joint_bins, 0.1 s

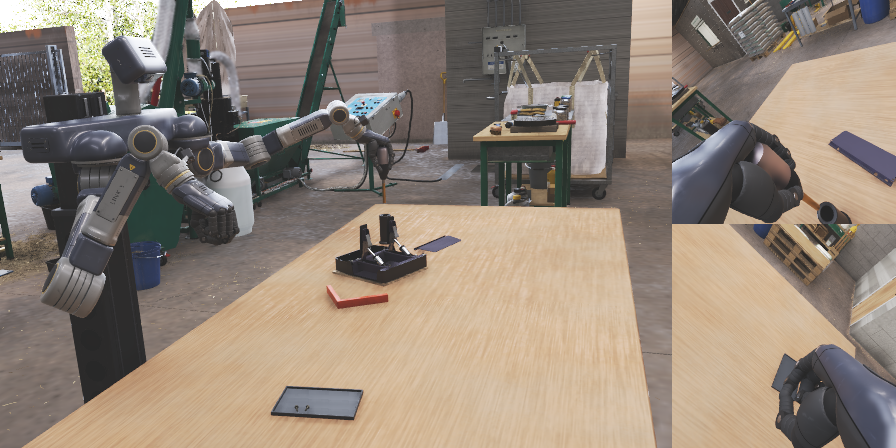R joints 72 64 -39 124 67 -113 25, 383 -319 256, -1 1 -100, 100 0 -1, 0, tips 16 44 106, 19 50 107, 6 43 71, -10 41 63, -21 39 58. L joints 73 87 -64 59 60 -67 27, 555 630 259, 17 1 -99, -73 -67 -13, 20, tips 18 -28 125, 24 -61 125, 6 -66 127, -10 -43 56, -21 -42 51. Torso joints 502. Base. Camera 914 -1442 580, -24 94 -23, 97 23 -6

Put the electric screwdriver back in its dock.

128 128 128 128 128 128 128 0 128 128 128 128 128 128 128 128 128 128 128 128 128 128 128 128 128 128 127 128 129 128 15 128 128 128 128 128 128 128 128 128 128 128 128 128 128 128 128 128 128 128
